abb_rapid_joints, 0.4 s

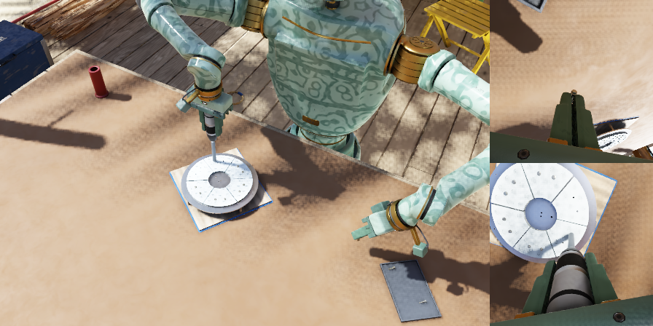R joints 132 40 -110 114 137 -96 97, 477 -165 172, 0 0 -100, 1 -100 0, 33. L joints 110 69 -109 101 -81 66 57, 521 291 68, 9 -52 -85, 80 -47 37, 2. Torso joints 198. Base. Camera 1157 340 976, -57 -34 -75, -51 86 0
T_ROB_R: MoveAbsJ [131.6,40.0,-110.1,113.8,136.6,-95.9,97.0], vmax, fine, tool0;
T_ROB_R: g_MoveTo 32.6;
T_ROB_L: MoveAbsJ [110.2,68.8,-109.3,101.3,-80.8,65.7,57.3], vmax, fine, tool0;
T_ROB_L: g_MoveTo 2.5;
Set_torso [198.3];
Set_base [0.0,0.0,0.0];

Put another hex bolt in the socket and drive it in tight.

T_ROB_R: MoveAbsJ [130.5,40.0,-110.3,113.8,135.6,-95.2,96.8], vmax, fine, tool0;
T_ROB_R: g_MoveTo 22.6;
T_ROB_L: MoveAbsJ [107.5,69.6,-107.8,103.1,-73.6,60.5,38.8], vmax, fine, tool0;
T_ROB_L: g_MoveTo 5.3;
Set_torso [199.6];
